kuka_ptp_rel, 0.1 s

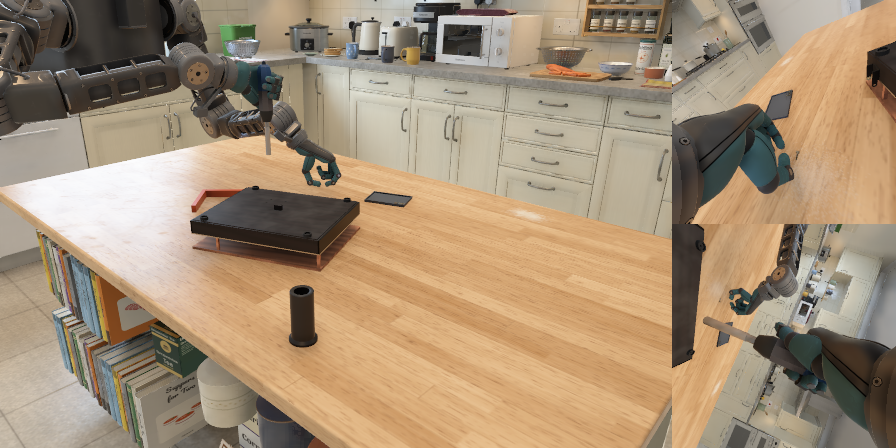R joints 56 52 -62 115 -92 24 82, 567 -44 321, 86 40 -31, -43 90 -3, 0, tips 64 97 78, 21 35 78, 6 29 63, -11 32 65. L joints 3 18 -23 109 -11 -75 57, 519 204 33, 11 -8 -99, -89 -46 -6, 2, tips 17 -35 106, 18 -60 108, 6 -43 74, -10 -40 66. Torso joints 361. Base. Camera 1170 -1088 521, -40 84 -38, 90 43 -1

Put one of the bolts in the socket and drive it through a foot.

R: PTP_REL {A1 0.00, A2 -0.01, A3 -0.02, A4 0.03, A5 -0.07, A6 -0.02, A7 0.08}
L: PTP_REL {A1 0.03, A2 -1.74, A3 0.26, A4 -0.63, A5 -2.62, A6 -1.88, A7 2.85}
L: GRIP(2.0)
